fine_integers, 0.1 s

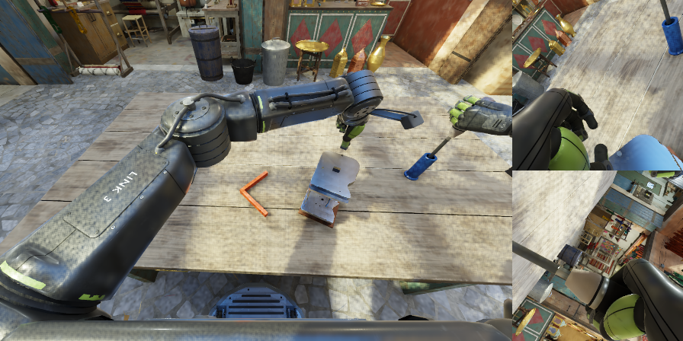R 590 -613 244, 94 -24 -25, 23 97 -4, 0, tips 15 42 123, 21 49 125, 4 45 122, -12 47 122, -28 51 109. L 507 -271 199, 4 -2 -100, -81 59 -5, 11, tips 18 -29 107, 18 -66 108, 6 -43 74, -10 -40 66, -22 -40 59. Base. Head 0 50. Camera 100 -5 559, 64 0 -77, 0 -100 0
58973,-61255,24414,1896,18183,-1995,0,1545,4214,12262,2109,4851,12480,420,4468,12155,-1224,4703,12160,-2763,5110,10889,50672,-27148,19934,-14119,27803,-615,1088,1776,-2860,10663,1773,-6589,10789,610,-4307,7389,-968,-4039,6630,-2170,-3951,5901,0,0,0,8,8719

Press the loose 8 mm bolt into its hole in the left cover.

58927,-61221,23807,1896,18227,-2002,0,2359,6611,11164,1790,2165,10979,472,4370,12079,-1224,4699,12161,-2725,5068,10878,50683,-27113,19955,-14119,27805,-619,1094,1762,-2854,10663,1773,-6572,10781,581,-4322,7322,-966,-4039,6639,-2177,-3981,5842,0,0,0,12,8719
